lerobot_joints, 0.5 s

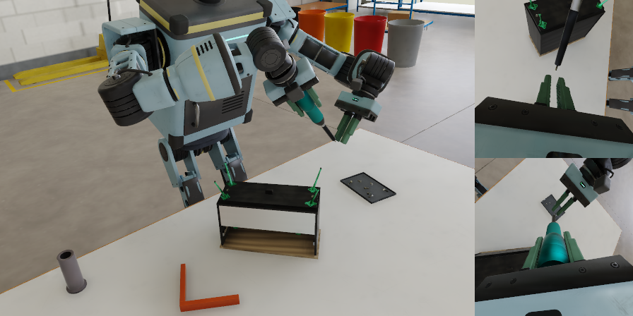R joints 105 31 -73 94 -73 71 -84, 505 -25 352, -1 62 -78, 58 64 50, 36. L joints 69 35 -44 98 -94 84 -40, 499 111 218, -1 -62 -79, -100 -2 3, 12. Torso joints 467. Base. Camera 1143 -685 716, -72 50 -48, 60 80 -7
{"right_j1.pos": 104.9, "right_j2.pos": 31.4, "right_j3.pos": -73.1, "right_j4.pos": 93.6, "right_j5.pos": -73.2, "right_j6.pos": 71.4, "right_j7.pos": -83.5, "right_grip.pos": 33, "left_j1.pos": 69.0, "left_j2.pos": 34.6, "left_j3.pos": -44.0, "left_j4.pos": 98.2, "left_j5.pos": -94.1, "left_j6.pos": 84.3, "left_j7.pos": -40.2, "left_grip.pos": 11, "t1.pos": 467.4, "forward.pos": 0.0, "left.pos": 0.0, "turn_left.pos": 0.0}

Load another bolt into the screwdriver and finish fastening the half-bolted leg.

{"right_j1.pos": 113.7, "right_j2.pos": 26.4, "right_j3.pos": -76.1, "right_j4.pos": 85.1, "right_j5.pos": -73.9, "right_j6.pos": 84.6, "right_j7.pos": -83.6, "right_grip.pos": 0, "left_j1.pos": 66.5, "left_j2.pos": 38.9, "left_j3.pos": -48.2, "left_j4.pos": 100.5, "left_j5.pos": -102.1, "left_j6.pos": 87.2, "left_j7.pos": -14.1, "left_grip.pos": 11, "t1.pos": 467.6, "forward.pos": 0.0, "left.pos": 0.0, "turn_left.pos": 0.0}
